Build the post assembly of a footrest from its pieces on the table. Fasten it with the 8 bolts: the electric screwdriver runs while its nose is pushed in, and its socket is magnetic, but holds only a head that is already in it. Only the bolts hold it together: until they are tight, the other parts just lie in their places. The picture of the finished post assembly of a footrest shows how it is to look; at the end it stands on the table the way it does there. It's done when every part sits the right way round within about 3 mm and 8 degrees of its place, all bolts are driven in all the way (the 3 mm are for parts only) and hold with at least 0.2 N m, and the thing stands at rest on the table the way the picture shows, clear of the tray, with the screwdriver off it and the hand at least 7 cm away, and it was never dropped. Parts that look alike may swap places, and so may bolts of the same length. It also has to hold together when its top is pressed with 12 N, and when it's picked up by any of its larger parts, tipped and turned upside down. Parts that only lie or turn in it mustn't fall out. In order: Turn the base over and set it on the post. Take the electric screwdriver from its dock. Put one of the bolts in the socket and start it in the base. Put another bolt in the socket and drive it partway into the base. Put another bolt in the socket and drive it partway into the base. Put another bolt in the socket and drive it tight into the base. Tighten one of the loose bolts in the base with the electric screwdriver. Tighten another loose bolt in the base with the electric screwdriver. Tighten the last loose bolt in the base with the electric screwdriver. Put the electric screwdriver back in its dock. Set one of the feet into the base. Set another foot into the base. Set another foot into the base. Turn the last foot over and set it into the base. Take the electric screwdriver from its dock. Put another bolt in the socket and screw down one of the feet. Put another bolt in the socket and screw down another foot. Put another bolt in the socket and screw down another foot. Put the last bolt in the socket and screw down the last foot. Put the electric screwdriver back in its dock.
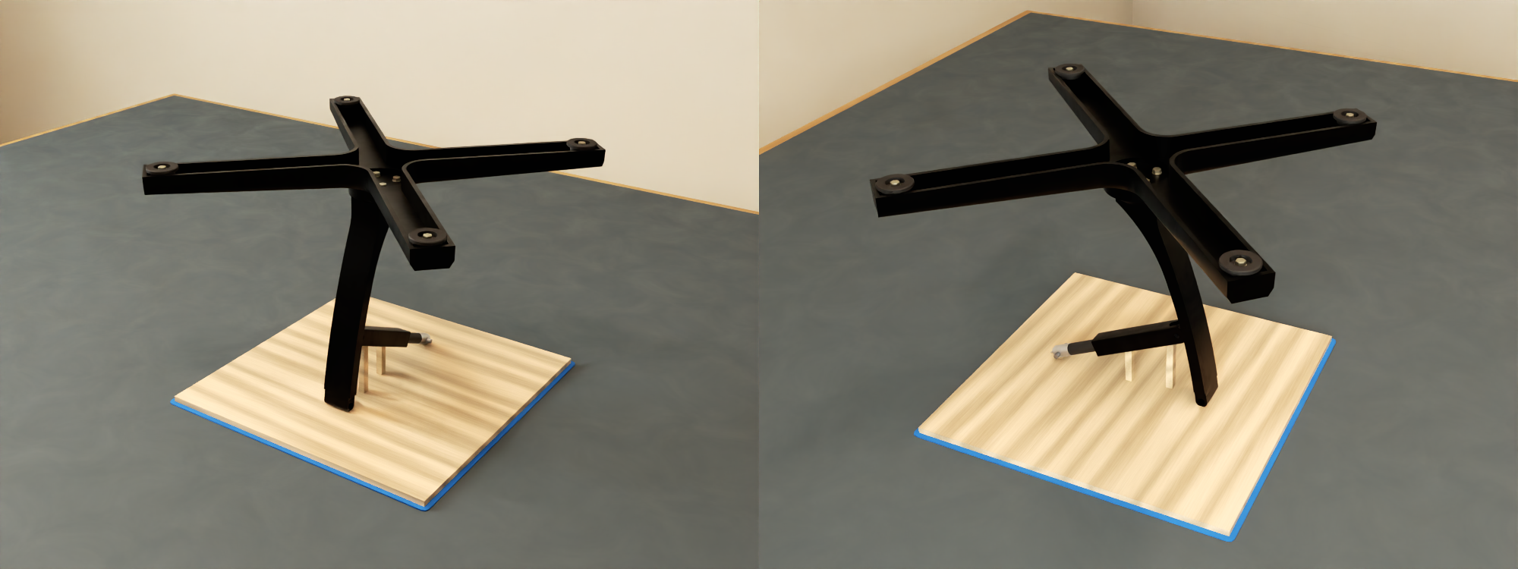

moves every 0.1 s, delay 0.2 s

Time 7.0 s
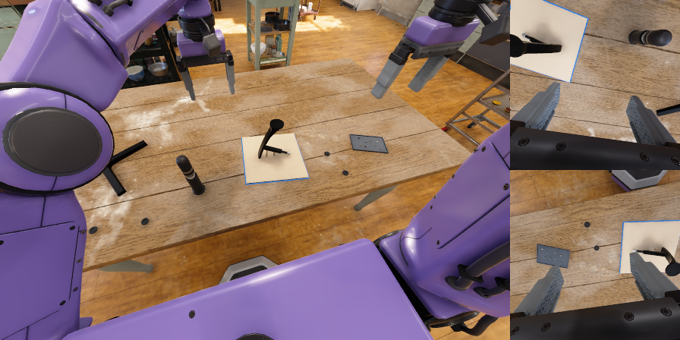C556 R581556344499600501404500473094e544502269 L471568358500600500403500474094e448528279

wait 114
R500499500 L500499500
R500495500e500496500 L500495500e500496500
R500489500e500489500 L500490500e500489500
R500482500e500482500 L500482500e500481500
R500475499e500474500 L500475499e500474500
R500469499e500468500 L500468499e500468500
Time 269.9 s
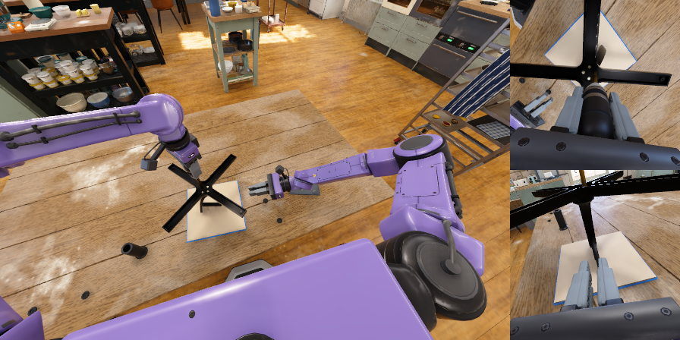C556 R494656331404528492491500600013e599580313 L451613326500600501424499564035e392539268

hold
hold
hold
hold
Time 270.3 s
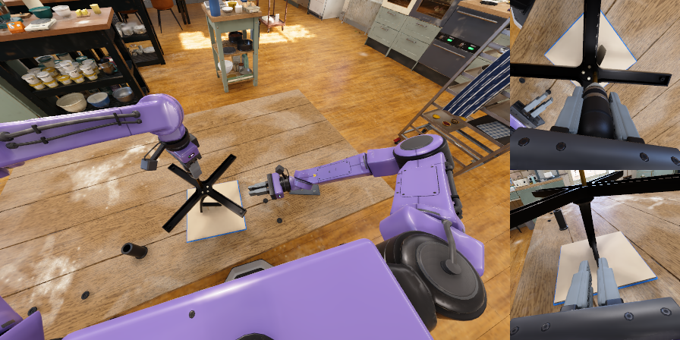C556 R494656331404528492491500600013e599580313 L451613326500600501424499564035e392539268

hold
hold
hold
hold
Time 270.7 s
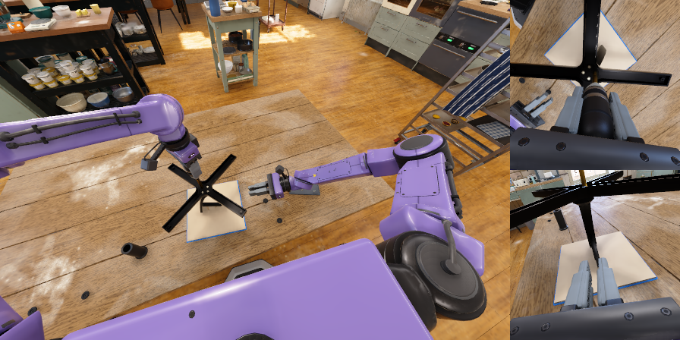C556 R494656331404528492491500600013e599580313 L451613326500600501424499564035e392539268

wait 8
R507498501500500499500 L500503500
R518495503500500498500 L500504500
R528493507501500493500 L500505500
R533492511501500486500 L500505500
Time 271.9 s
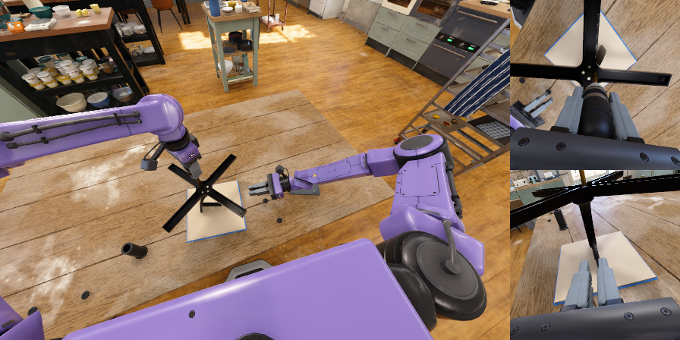C556 R495656331405529492491500600013e600579312 L451613326500600501424499564035e393539268

R533491514502500480500 L500505500
R531491517502500476500
R531491518502500474500
R533490519502500474500
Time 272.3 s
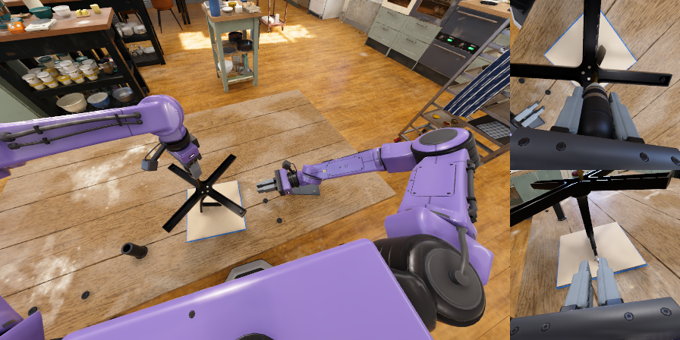C556 R506652335411545492491500600013e603566310 L450614326499600501424499564035e392539268

R537488520503500474500
R540485521503500473500
R543483521503500473500
R546480522503500473500
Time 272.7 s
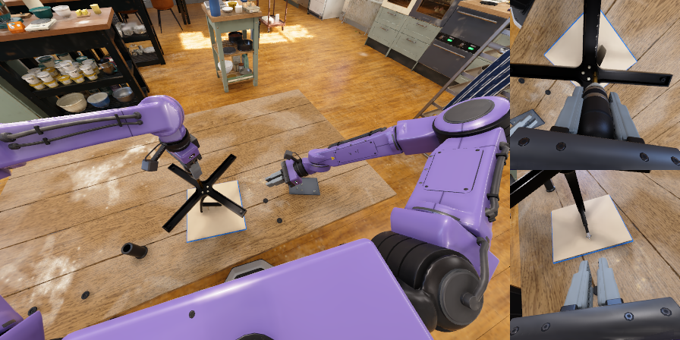C556 R515649339425566493491500600013e597547310 L451614326500600501424499564035e392540268

R549478522503500473500
R550475521502500473500
R552471521502500473500
R554467521502500473500
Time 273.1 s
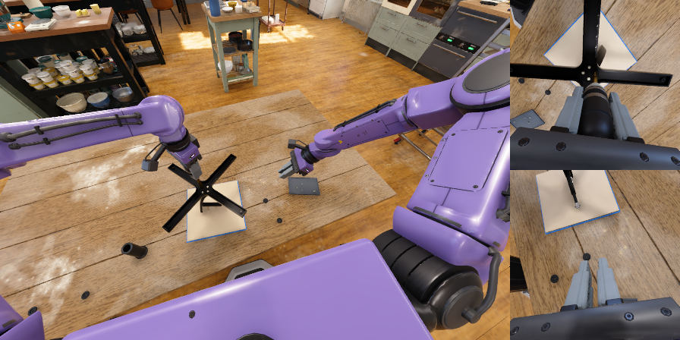C556 R532642346449586496491499600013e584528305 L451614326500600501424499564035e392540268

R555463521503500473500
R555461521503500473500
R551461520502500475500
R545463518502500478500
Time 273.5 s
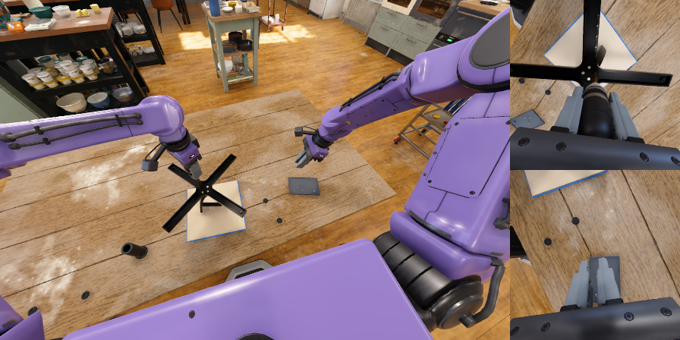C556 R546633352472596498491499600013e568515298 L451614326500600501424499564035e393540268

R536470514501500482500
R527477510501500487500
R517486506501500491500
R509492504
